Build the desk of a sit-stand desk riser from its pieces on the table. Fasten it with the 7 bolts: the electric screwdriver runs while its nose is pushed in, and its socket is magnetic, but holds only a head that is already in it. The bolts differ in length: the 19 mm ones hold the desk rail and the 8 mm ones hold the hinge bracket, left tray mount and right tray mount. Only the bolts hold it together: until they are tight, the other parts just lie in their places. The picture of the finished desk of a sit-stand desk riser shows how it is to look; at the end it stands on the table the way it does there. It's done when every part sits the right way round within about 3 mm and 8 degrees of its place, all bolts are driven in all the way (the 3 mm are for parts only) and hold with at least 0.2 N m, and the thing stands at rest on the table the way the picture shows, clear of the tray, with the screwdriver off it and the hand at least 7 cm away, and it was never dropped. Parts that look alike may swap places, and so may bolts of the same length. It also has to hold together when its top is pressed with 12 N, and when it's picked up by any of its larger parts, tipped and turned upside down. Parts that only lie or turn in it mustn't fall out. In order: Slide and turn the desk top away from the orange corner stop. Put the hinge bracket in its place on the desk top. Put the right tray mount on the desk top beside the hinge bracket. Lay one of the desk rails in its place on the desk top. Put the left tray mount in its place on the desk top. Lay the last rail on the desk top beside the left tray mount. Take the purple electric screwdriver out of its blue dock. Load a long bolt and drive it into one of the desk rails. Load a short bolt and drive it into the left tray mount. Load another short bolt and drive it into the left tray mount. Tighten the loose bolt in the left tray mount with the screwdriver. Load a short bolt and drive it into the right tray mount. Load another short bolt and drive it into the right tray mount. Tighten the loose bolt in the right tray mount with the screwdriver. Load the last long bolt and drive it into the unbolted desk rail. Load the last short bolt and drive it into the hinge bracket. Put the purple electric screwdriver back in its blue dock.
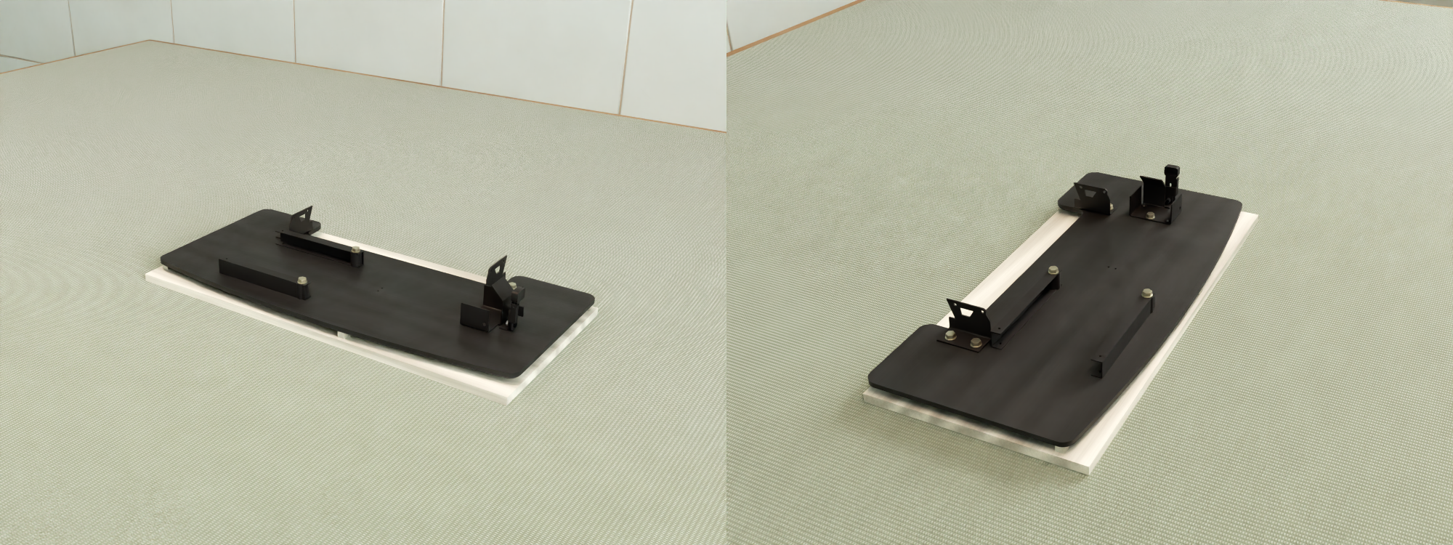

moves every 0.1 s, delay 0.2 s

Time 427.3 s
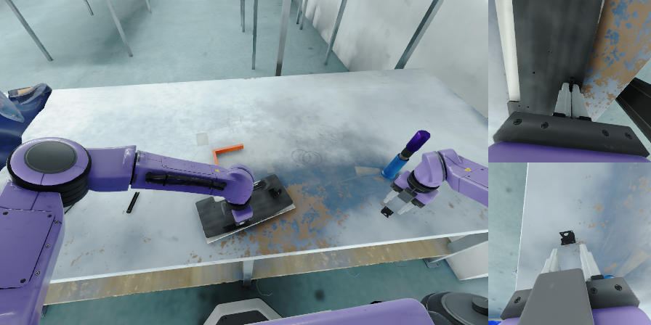C552 R626659338500600500439500579039e634569262 L498661324501600499538498407006e427566303

R496505498
R497506498
R498507498
R499508498
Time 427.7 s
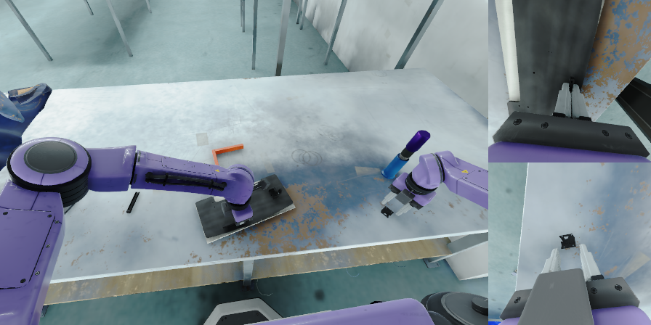C552 R624660337500600500439500579039e634570262 L498661324501600499538498407006e427566303

R499508499
R499508499
R499508499
R499507499
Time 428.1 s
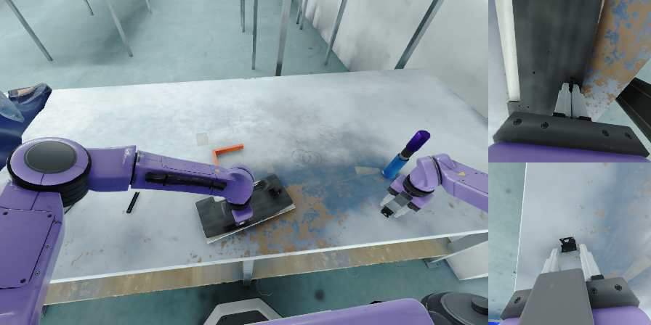C552 R624662337500600500439500579039e634570262 L498661324501600499538498407006e427566303

hold
R500502500
hold
hold
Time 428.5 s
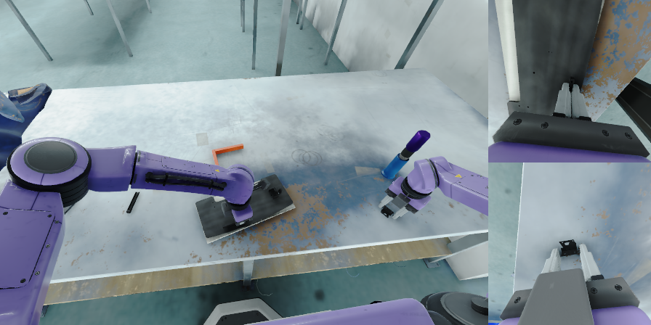C552 R624665336500600500439500579039e634571263 L498661324501600499538498407006e427566303

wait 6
R500500500500500500461
hold
hold
hold
hold
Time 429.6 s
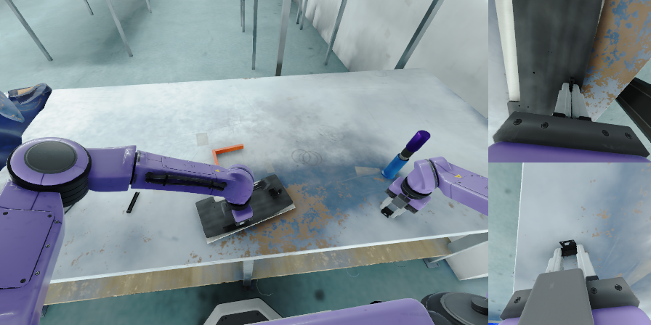C552 R624665336500600500439500579029e634571263 L498661324501600499538498407006e427566303

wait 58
R500496500 L500500500500500500515
R500488501 L500500500500500500507
R499477501
R496466501500500501500
R487461501500499503500
